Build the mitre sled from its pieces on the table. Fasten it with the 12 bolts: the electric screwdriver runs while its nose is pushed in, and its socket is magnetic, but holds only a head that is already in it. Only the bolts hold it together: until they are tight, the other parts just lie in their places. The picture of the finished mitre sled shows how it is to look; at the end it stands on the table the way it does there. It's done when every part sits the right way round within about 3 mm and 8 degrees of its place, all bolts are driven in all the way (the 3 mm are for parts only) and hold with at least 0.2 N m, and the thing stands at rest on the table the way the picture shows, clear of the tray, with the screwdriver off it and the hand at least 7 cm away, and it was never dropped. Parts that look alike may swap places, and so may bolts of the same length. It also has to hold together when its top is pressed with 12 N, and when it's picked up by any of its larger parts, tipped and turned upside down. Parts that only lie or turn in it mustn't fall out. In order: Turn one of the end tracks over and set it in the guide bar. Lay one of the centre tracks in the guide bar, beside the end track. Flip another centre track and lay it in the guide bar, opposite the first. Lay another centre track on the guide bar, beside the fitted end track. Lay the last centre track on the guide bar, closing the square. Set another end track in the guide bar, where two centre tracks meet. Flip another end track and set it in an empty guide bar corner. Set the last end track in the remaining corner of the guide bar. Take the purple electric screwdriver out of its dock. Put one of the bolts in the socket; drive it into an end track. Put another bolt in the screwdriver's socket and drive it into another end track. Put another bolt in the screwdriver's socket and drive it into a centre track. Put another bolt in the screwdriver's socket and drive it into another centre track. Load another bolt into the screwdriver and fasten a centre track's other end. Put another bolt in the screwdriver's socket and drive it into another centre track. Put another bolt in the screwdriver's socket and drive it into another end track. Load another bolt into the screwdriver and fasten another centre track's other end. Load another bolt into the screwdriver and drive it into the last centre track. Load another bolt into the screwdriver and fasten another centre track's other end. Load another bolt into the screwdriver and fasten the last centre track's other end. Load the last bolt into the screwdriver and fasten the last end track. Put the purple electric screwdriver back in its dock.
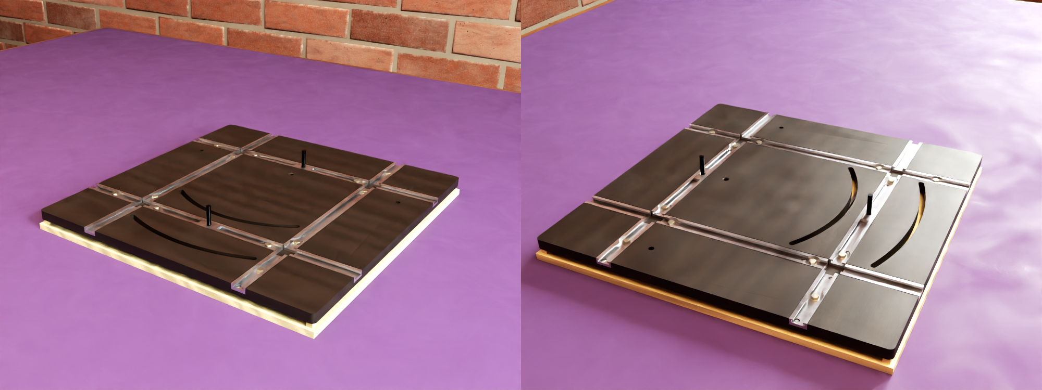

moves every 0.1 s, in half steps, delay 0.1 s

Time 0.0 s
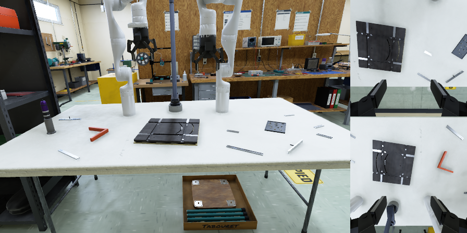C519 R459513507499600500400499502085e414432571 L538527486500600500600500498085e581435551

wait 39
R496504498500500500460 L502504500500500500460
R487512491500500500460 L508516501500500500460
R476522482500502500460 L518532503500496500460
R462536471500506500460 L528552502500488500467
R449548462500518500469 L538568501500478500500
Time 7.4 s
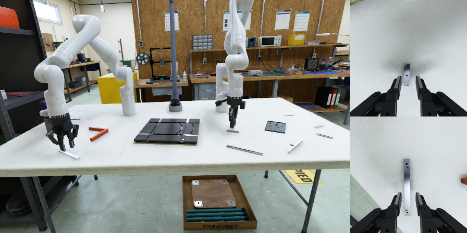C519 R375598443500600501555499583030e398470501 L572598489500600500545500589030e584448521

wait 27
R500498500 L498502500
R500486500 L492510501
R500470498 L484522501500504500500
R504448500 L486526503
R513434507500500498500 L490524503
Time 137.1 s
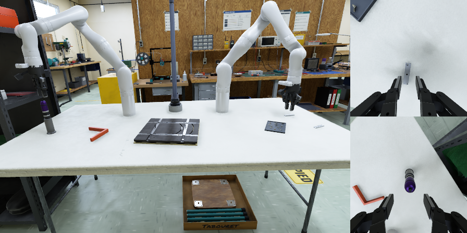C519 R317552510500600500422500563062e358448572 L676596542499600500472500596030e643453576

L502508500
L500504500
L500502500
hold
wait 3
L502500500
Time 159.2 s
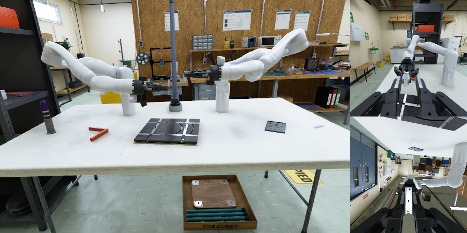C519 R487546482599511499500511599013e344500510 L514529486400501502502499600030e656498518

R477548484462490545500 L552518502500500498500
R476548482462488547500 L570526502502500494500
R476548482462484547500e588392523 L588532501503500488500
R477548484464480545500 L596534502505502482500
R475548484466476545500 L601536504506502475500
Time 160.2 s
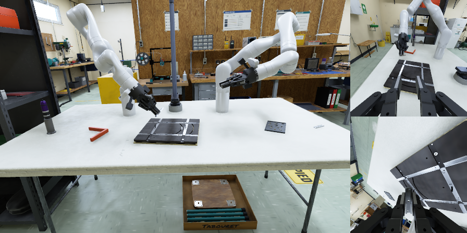C519 R474572473561580499439547564013e384457518 L560545487405532501499492600030e658475545

R475548484480464548500 L601536504508498469500
R476548482482464548500 L601538504506498469500
R477548484486462547500 L601538504505498467500
R477550486490462545500 L601536504505498467500
R479554490493466539500 L601538504507496467500
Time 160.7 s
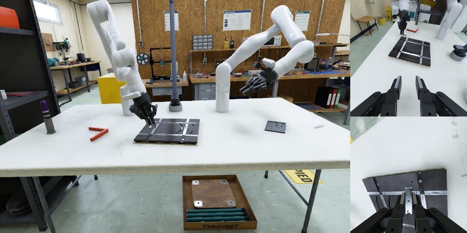C519 R467585468524597499408523531013e410453516 L587555488418557501493488599030e651465552

R481554491496474530500 L603540504505496467500
R488544495499486518500e547522480 L602538502505496467500
R492534499 L604536502505496467500
R498520498 L604536502505496467500
R498514502 L604536502503494468500
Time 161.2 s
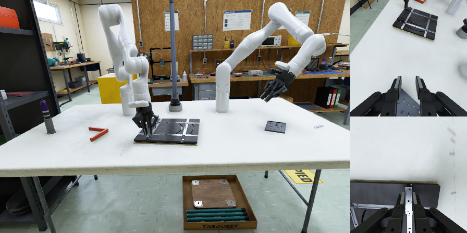C519 R463596466506600500401506516013e425459510 L614565490437578501484486598030e647460553

L602536502503494468500
R498504500 L602538502503494468500
R500502498 L602538502503494468500
R500502500 L603536504501494468500
L602534502501494468500
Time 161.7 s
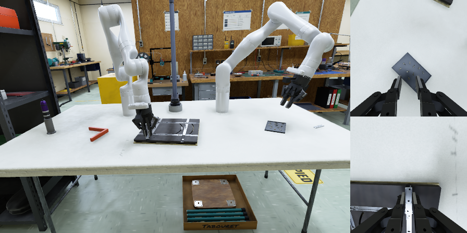C519 R463597466506600500401506516013e425460509 L642575491461592501475489596030e646460551

L604534500501494466500
L602536500501494466500
L602538502499492468500
L602540502500494472500
L600542502500494474500
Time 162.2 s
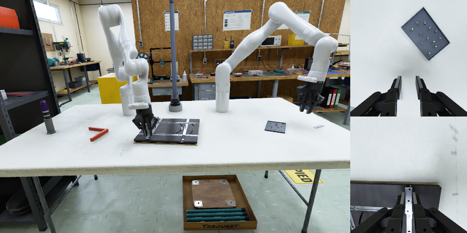C519 R463597466506600500401506516013e425460509 L670584492489599500466496594030e645460548

L584546501501496482500
L568548498499498488500
L542542499
L524532498
L510520499
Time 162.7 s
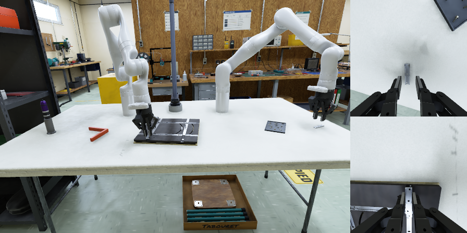C519 R463597466506600500401506516013e425460509 L688595492500600500464500593030e651468544

L504514500
L502506498
L502504500
L500504500
hold
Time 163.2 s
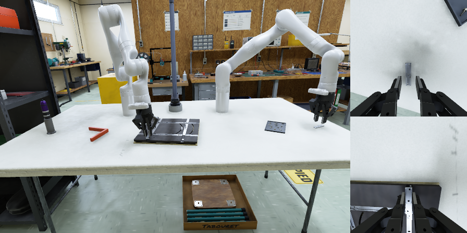C519 R463597466506600500401506516013e425460509 L689598492500600500464500593030e653470543

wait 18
L500504500
R500506500 L500516500
R500510500498500500500 L500528502
R500510500 L500530500
R500506500 L502522500
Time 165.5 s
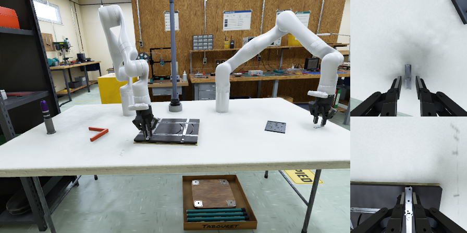C519 R463598466506600499401506516013e425460509 L689602492500600500464500593030e654472542

R500504502 L502516500
L502512500
R500500500 L500506500
R498500500 L500504500
hold
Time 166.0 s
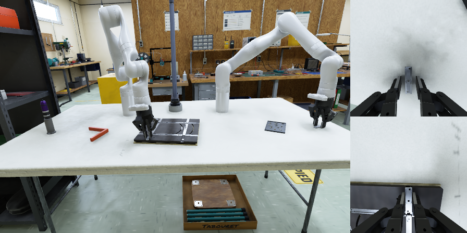C519 R463599466506600499401506516013e426460509 L689605492500600500464500593030e655474541

R498502500500500504500
R500502500500500506500
R500502500503500508500
R500502500503502508500
R502502500501500508500
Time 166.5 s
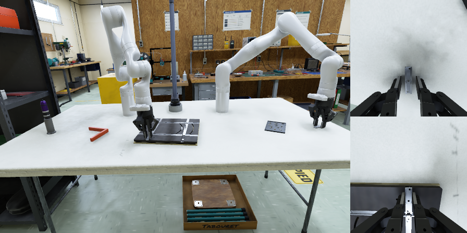C519 R463599466502600500401502516013e428461508 L689605492500600500464500593030e655474541

hold
hold
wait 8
R500502500500500500515
R500502500500500500511 L500502500
R500500500 L500498500
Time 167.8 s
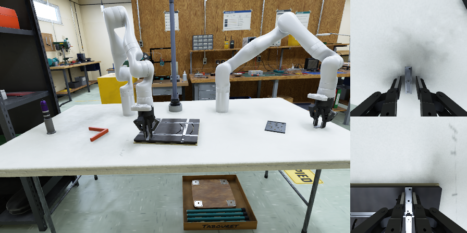C519 R463599466499600500401499516013e431461509 L689605492500600500464500593030e655474541

R500494500 L500496500
R500486500 L500496500500498500479
R500480498
R500482500 L500500500500500500500
R498488500
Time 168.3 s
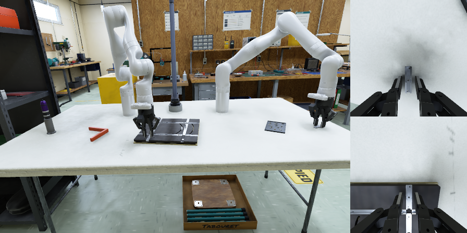C519 R463597466499600500401499516024e430460510 L689604492500600500463500593018e655474541

hold
hold
L500500500500500500495
hold
hold
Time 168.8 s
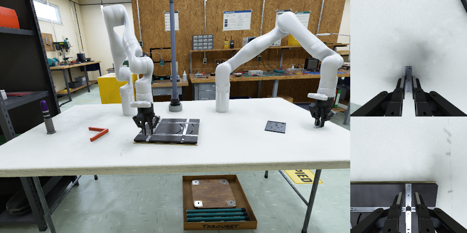C519 R463596466499600500401499516024e430459510 L689604492500600500464500593013e655473541

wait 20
R500500500500500500538
R496488500 L496490498
R492474503 L490474499
R482448503 L476454496
R473432510502502500500 L459442493500498500500
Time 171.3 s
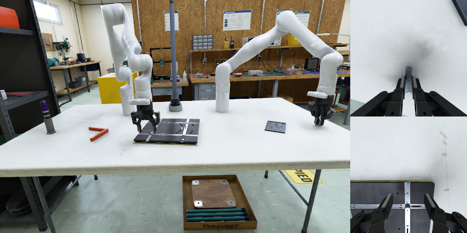C519 R462592467499600500401499516062e429458512 L688601492500600500463500593013e654472542

R464412507500506500500e470454555 L437442489500494500500
R463404511500508500500 L416452485500490502500
R459398511500508500500 L400472484502486502500
R455400514502510500500 L398486482502482502500
R445412516502510500500 L394496484500482502500
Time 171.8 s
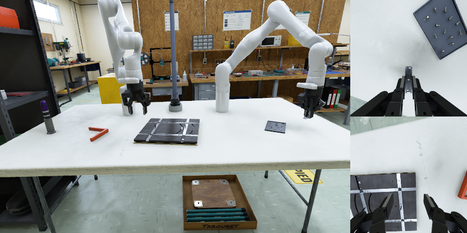C519 R452567470500600499402500522062e420446527 L667589488500600500455500589013e641459542

R432426522502510500500 L394500484500482502500
R412446525502512500500 L394500484500482502500
R402466528502512500500 L396498484500482502500
R396484531502512502500 L396498482500482500500
R396494530500510502500 L394498480500480502500
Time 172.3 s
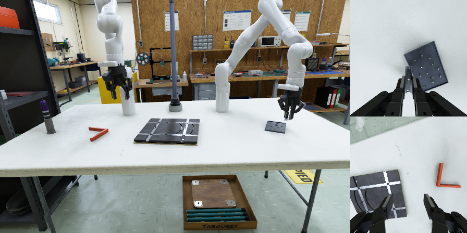C519 R431552476500600500405500532062e411438543 L639589484498600500441499580013e626452536

R394498531500510500500 L394500484500482502500
R394500531500512500500 L396500484500482502500
R396498532500512500500 L396500484502482502500
R396500534502510500500 L398498482500482502500
R394500531500510502500 L394500482500482502500
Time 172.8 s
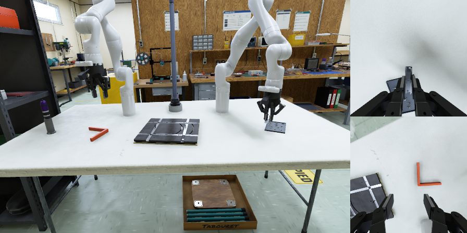C519 R406551484500600500408500540062e405435554 L614589480497600501428497570013e611448529

R398502530500510502500 L394500482500482500500
R396500529500512500500 L394500482502482502500
R394500531502512500500e486502501 L396500482500482502500
R404500528500510500500 L406500484500482502500
R418500525500508502500e472504504 L417500489500484502500
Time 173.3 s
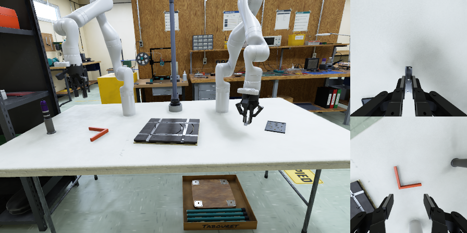C519 R375551493500600500413500550062e400435558 L583589475496600501417496555013e595448523

R422502522500508502500e455506510 L423500488500486502500
R420502523500508500500e441508515 L417500487500486502500
R414502525500510500500e435512519 L413500485500486500500
R408502528500510500500e432514522 L407500486500484500500
R400502530500510500500e426518524 L400502484502482502500
